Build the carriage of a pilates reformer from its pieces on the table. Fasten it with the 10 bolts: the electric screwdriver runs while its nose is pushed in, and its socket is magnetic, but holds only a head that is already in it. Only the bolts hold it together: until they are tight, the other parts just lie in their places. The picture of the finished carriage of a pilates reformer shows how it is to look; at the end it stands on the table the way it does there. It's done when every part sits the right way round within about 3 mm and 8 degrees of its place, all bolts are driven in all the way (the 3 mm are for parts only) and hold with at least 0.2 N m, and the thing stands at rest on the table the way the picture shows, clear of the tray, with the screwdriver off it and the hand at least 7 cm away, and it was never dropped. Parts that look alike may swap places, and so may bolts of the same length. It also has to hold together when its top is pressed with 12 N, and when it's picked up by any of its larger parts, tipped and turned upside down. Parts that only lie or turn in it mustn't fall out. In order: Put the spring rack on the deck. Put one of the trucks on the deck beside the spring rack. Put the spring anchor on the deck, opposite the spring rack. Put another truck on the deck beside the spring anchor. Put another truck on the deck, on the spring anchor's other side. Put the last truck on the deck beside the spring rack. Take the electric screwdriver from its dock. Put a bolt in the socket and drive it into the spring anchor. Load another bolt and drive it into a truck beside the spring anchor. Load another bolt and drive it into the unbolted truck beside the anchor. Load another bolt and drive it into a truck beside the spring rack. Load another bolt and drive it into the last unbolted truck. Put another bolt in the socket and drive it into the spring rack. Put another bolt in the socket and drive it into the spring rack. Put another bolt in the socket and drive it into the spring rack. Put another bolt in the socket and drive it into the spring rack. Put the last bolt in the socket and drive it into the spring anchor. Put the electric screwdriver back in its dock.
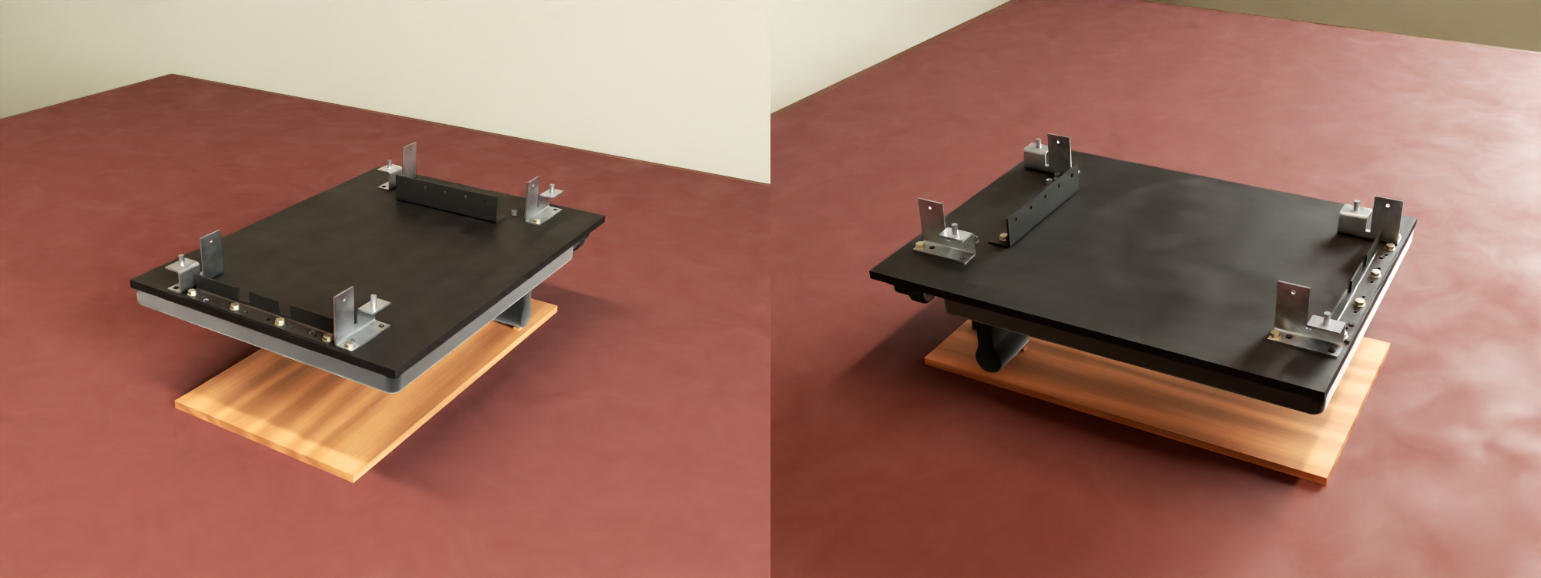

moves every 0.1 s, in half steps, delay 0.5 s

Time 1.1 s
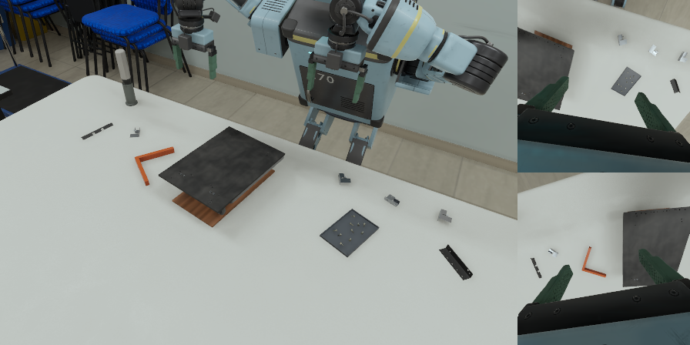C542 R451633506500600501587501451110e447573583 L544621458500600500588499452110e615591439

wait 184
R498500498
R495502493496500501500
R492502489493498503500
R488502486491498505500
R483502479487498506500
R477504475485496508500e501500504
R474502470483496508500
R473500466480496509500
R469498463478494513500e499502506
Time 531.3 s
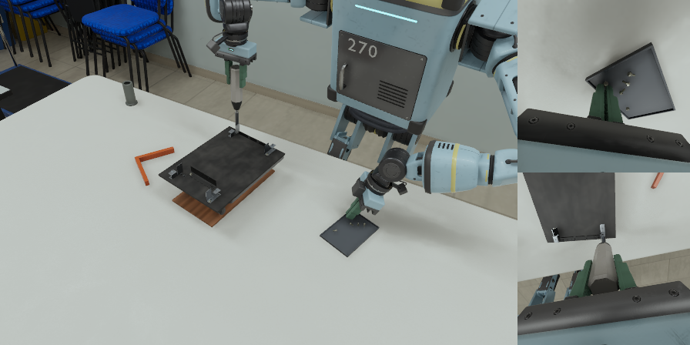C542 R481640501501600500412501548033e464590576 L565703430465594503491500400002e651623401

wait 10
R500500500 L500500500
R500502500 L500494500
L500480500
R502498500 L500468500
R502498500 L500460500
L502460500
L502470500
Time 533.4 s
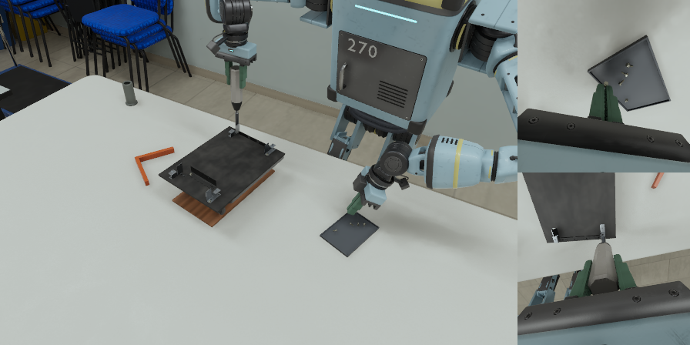C542 R481640501501600500412501548033e464590576 L565697430465594503492500400002e651621400

hold
hold
hold
hold
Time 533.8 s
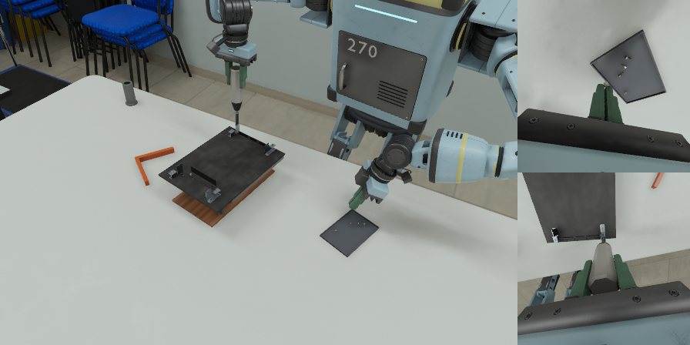C542 R481640501501600500412501548033e464590576 L565693430465594503491500400002e652618399

hold
hold
hold
hold
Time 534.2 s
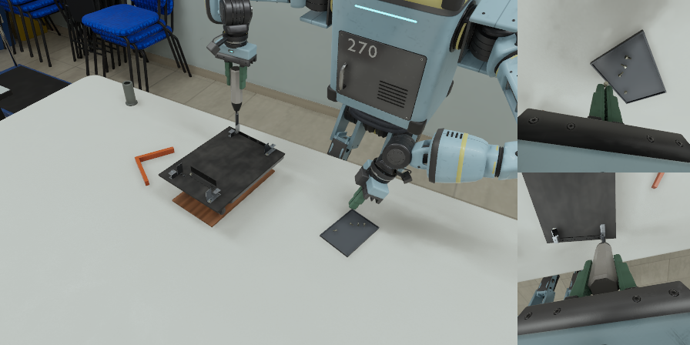C542 R481640501500600500412501548033e464590576 L565693430465594503491500400002e652619399

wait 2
L500500500500498500500
R500500500 L494498499506492501500
L488494498514482500500
R500502500 L478486497528464502500
R500502500 L468480497542448502500
R502504500 L464480495551442499500
R502506500 L462478495553442497500
R500508500 L458476496557438494500
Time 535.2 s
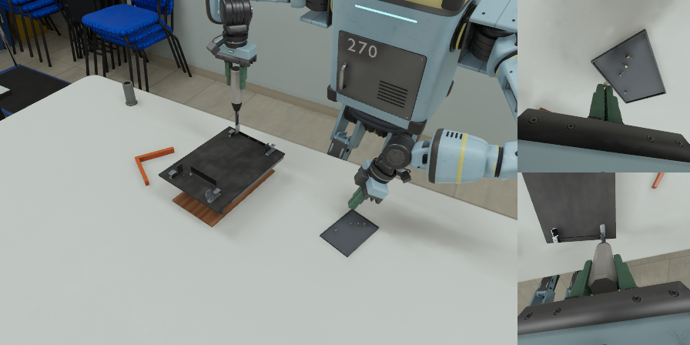C542 R481641501500600500412501548033e464590576 L564692430465594504496503400002e652619399

R500508500 L452472497562432489500
R500510500 L450468495567432483500
R500510500 L452468495570436480500e473508502
R500510500 L452468495570438474500
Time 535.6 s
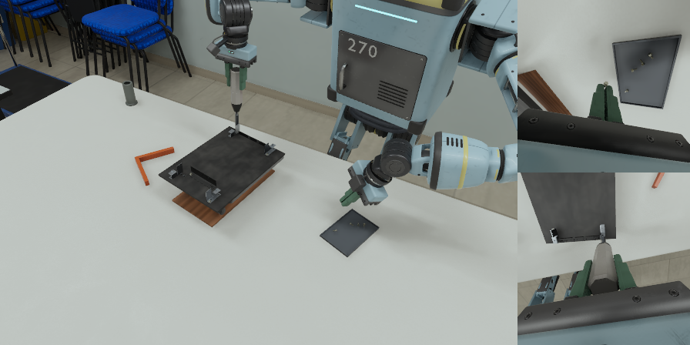C542 R481641501500600500412500548033e464591576 L557688429461590520534534412002e652620400

L452466495571442470500
L452468495572446466500
L452468493572450462500
L456470498564458463500
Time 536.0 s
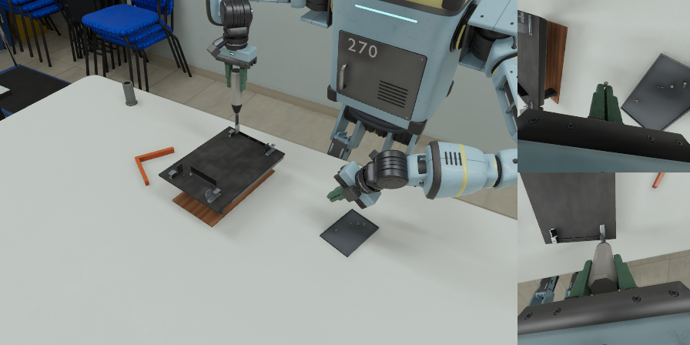C542 R481642501500600500412500548033e464591576 L547682428454579540572559465002e648623401

R500508500 L461474503551468469500
L464478511538478477500
L467484518527486484500
L475488519516492490500
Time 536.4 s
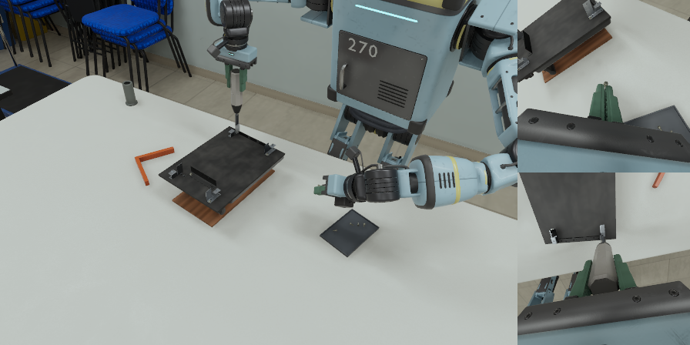C542 R481642501500600500412500548033e464591576 L537675427451564559587540530002e641625402

L484494514505496497500
L493498509
hold
hold
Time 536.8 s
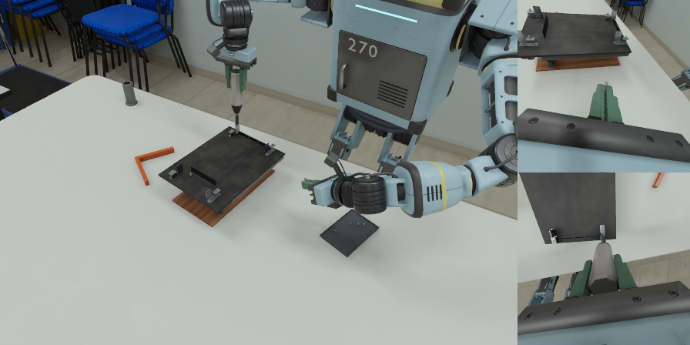C542 R481643501500600500412500548033e464591576 L529670428449551569582505557002e632627403

hold
hold
hold
hold
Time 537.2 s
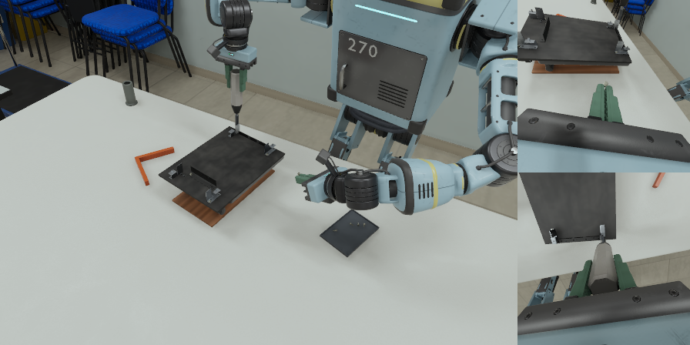C542 R481643501500600500412500548033e464591576 L526669431449550570581500559002e629628404

hold
hold
hold
hold
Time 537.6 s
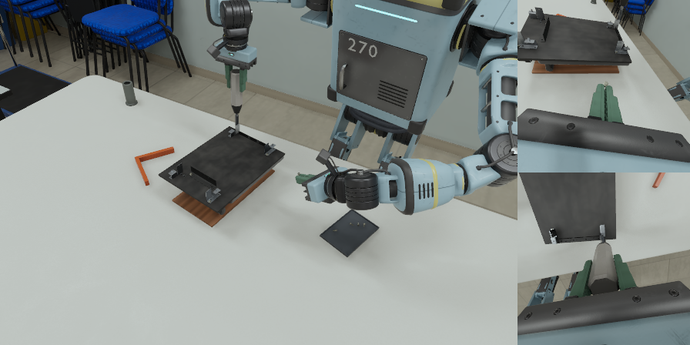C542 R481643501500600500412500548033e464591576 L526669431449550570581500559002e629628404

hold
hold
hold
hold
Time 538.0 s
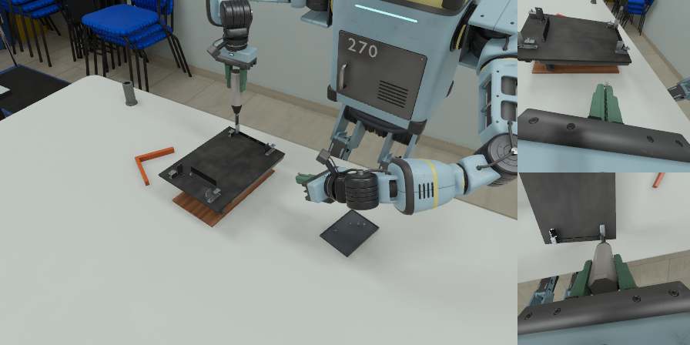C542 R481643501500600500412500548033e464591576 L526669431449550570581500559002e629628404

hold
hold
hold
hold
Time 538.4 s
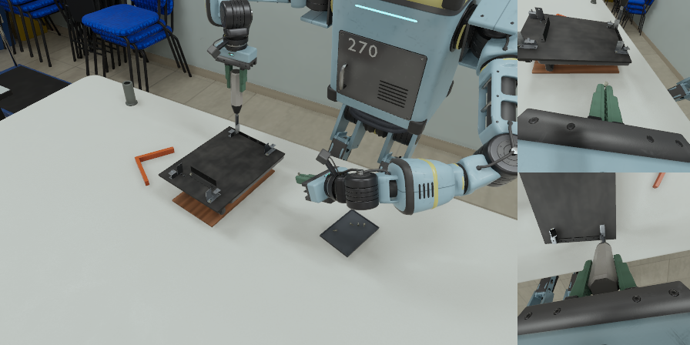C542 R481643501500600500412500548033e464591576 L526669431449550570581500559002e629628404

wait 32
R500504500
R500502500
R500500502
R500498502500496500500
R500498500500494500500
R500498500500494500500
R500496502500496500500
